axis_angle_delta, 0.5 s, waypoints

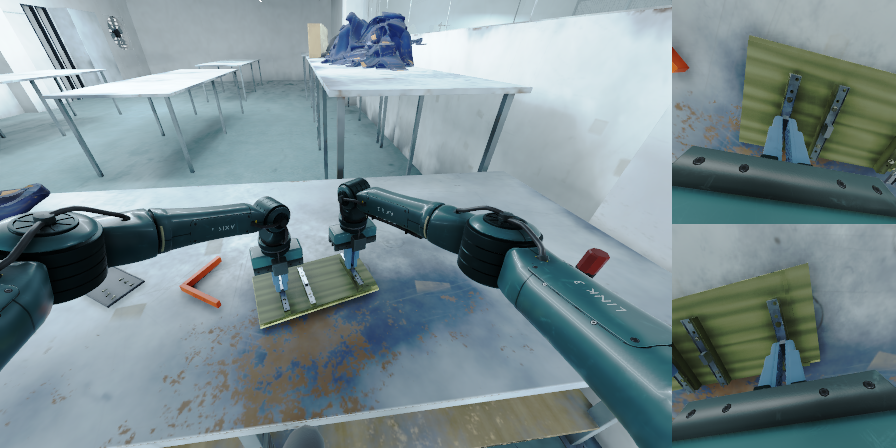R 611 -101 821, 0 0 -100, 27 -96 -1, 7. L 560 83 811, 0 2 -100, 27 -96 -2, 7. Base. Camera 117 -9 1298, 82 -8 -57, -10 -99 0

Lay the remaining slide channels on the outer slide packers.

right position: 0.0 0.0 -1.0; rotation: 0.03 -0.92 -0.39 0.2; gripper: 0.0
left position: 0.0 0.0 0.0; gripper: 0.0
base: 0.0 0.0 0.0
